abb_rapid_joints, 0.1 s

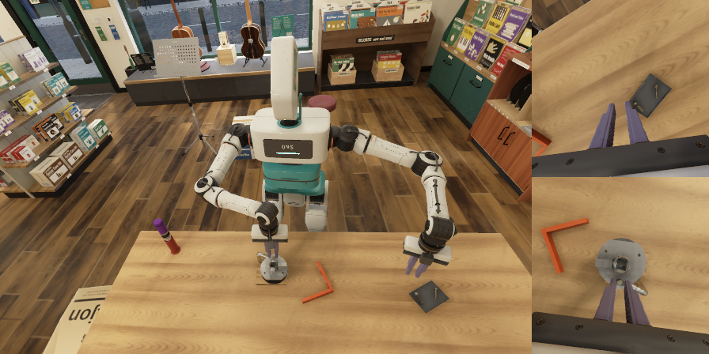R joints 78 14 -77 85 -102 99 62, 474 -29 130, 0 -1 -100, 12 -99 1, 17. L joints 65 72 -65 84 84 -88 -2, 464 491 107, 4 -2 -100, 21 98 -1, 20. Torso joints 341. Base. Camera 983 137 1038, -71 -21 -67, -19 98 -10
T_ROB_R: MoveAbsJ [78.3,14.1,-77.4,85.4,-102.4,98.7,62.2], vmax, fine, tool0;
T_ROB_R: g_MoveTo 16.9;
T_ROB_L: MoveAbsJ [65.4,72.1,-65.3,84.0,83.6,-88.1,-2.1], vmax, fine, tool0;
T_ROB_L: g_MoveTo 20.4;
Set_torso [341.2];
Set_base [0.0,0.0,0.0];

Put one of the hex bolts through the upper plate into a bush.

T_ROB_R: MoveAbsJ [78.4,14.1,-77.4,85.5,-102.4,98.8,62.2], vmax, fine, tool0;
T_ROB_L: MoveAbsJ [65.8,70.7,-65.4,77.1,81.9,-89.6,-7.4], vmax, fine, tool0;
T_ROB_L: g_MoveTo 22.8;
Set_base [0.0,0.1,0.0];
